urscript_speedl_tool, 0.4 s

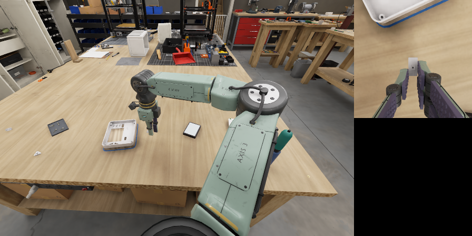R -116 481 458, 0 100 0, 27 0 96, 13. Base. Camera 558, 0 66 75, 100 0 0

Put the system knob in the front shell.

speedl(in_tool([0.157, -0.062, -0.012, -0.01, 0.00, 1.44]), a=5)
rq_move(233)
set_base([0.000, 0.000, 0.000])
